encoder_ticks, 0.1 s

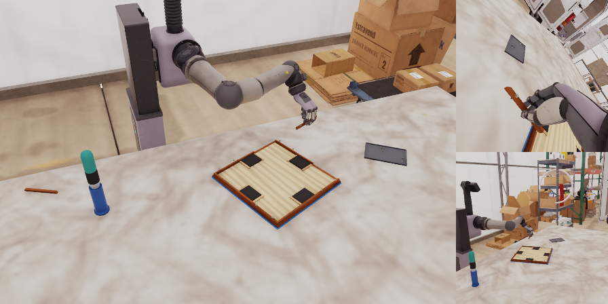R joints 115 88 63 115 -126 -92 96, 429 -418 93, 0 1 -100, 34 -94 -1, 2, tips 13 33 105, 20 48 106, 6 47 105, -9 36 48. Torso joints 661. Base. Camera -280 -1489 914, 27 74 -61, 94 -35 0
3358,3045,2769,3351,609,996,3145,2,13,33,105,20,48,106,6,47,105,-9,36,48,661,0,0,2048

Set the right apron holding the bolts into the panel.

3358,3044,2769,3350,610,996,3145,0,14,42,102,20,44,104,5,43,103,-9,35,48,661,-8,0,2048
